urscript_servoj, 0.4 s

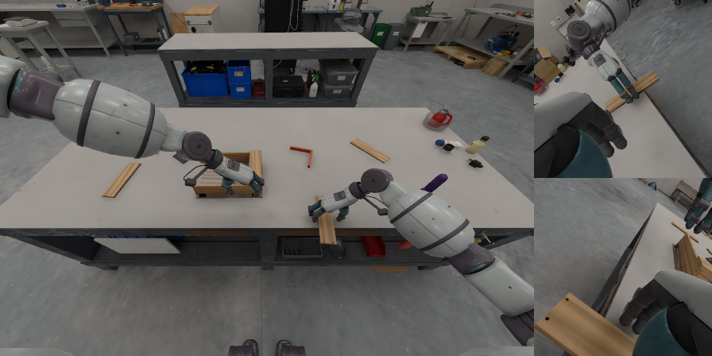R joints 34 50 -28 107 83 -74 -63, 532 -250 23, -1 1 -100, 1 100 1, 83, tips 24 3 153, 30 106 155, 5 106 154. L joints -49 139 38 116 130 -15 -60, 573 88 153, 9 -3 -100, 0 100 -3, 72, tips 21 -12 153, 30 -104 155, 6 -104 155. Torso joints 501. Base. Head 0 50. Camera 179 0 705, 64 0 -77, 0 -100 0
servoj([0.5894, 0.8723, -0.4856, 1.8599, 1.4515, -1.2938, -1.1031]) # right
rq_move(78) # right
set_thumb([0.024, 0.003, 0.153]) # right
set_index([0.030, 0.106, 0.155]) # right
set_middle([0.005, 0.106, 0.154]) # right
servoj([-0.8481, 2.4302, 0.6644, 2.0196, 2.2654, -0.2623, -1.0479]) # left
rq_move(100) # left
set_thumb([0.021, -0.012, 0.153]) # left
set_index([0.030, -0.104, 0.155]) # left
set_middle([0.006, -0.104, 0.155]) # left
set_torso([0.501])
set_base([0.000, 0.000, 0.0000])
set_head([-0.0006, 0.8744])

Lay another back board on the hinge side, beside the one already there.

servoj([0.4938, 0.9319, -0.4429, 1.9706, 1.4440, -1.2296, -1.0255]) # right
rq_move(67) # right
set_thumb([0.022, 0.004, 0.153]) # right
set_index([0.030, 0.112, 0.155]) # right
set_middle([0.005, 0.112, 0.154]) # right
servoj([-0.8491, 2.4309, 0.6643, 2.0191, 2.2655, -0.2620, -1.0477]) # left
set_thumb([0.021, -0.011, 0.153]) # left
set_index([0.030, -0.103, 0.155]) # left
set_base([0.000, 0.000, 0.0003])
